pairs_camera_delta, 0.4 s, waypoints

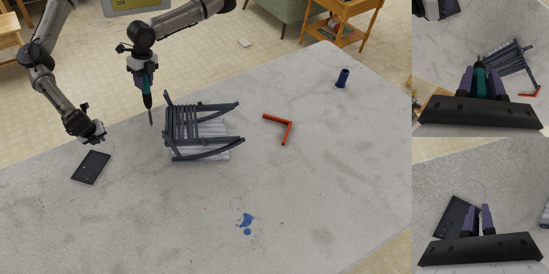R -419 2 1260, 11 29 95, 89 -44 4, 10. L -218 -191 1123, -8 77 64, 70 -42 59, 30. Base. Camera 1064, -2 -64 -77

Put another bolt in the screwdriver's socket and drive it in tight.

R: position x=-24 y=+39 z=-13 rotation rx=-15.0 ry=-10.3 rz=-21.2 | L: position x=+78 y=+29 z=-52 rotation rx=+6.2 ry=-15.4 rz=-14.9 grip=-30 | base forward=+0 left=+0 turn_left=+0.0
